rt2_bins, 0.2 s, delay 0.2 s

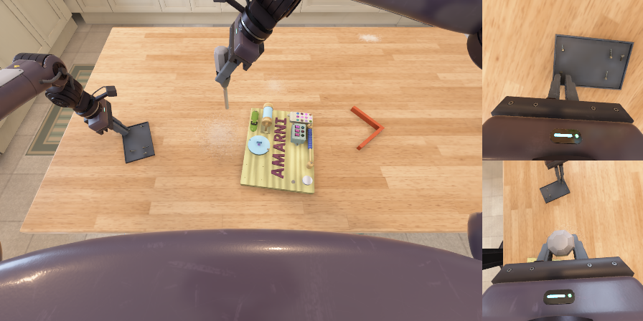R 566 50 270, 0 57 -82, 100 0 0, 34. L 570 414 18, 9 -26 -96, -94 -34 0, 9. Base. Head 0 62. Camera 122 2 642, 46 0 -89, 0 -100 0

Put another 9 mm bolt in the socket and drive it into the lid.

0 128 128 128 128 128 128 255 129 128 128 130 129 128 233 128 128 128 128 128
